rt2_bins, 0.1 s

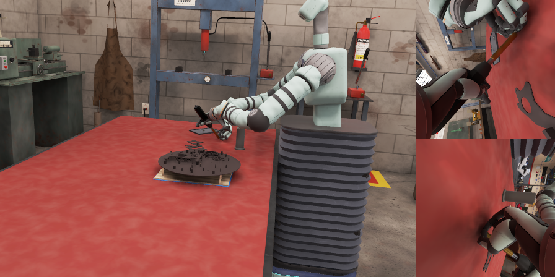R 476 -74 2, 58 32 -75, -59 80 -11, 0, tips 16 35 90, 16 45 91, 6 38 52. L 570 -3 75, 74 0 -67, -16 97 -19, 0, tips 14 -58 96, 18 -62 106, 4 -31 101. Base. Camera 216 1853 501, 16 -96 -25, -98 -17 5

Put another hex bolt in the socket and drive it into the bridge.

0 128 128 128 128 128 128 255 128 128 128 128 128 128 128 128 128 127 128 127 128 128 128 255 128 128 128 128 128 128 128 128 128 128 128 128
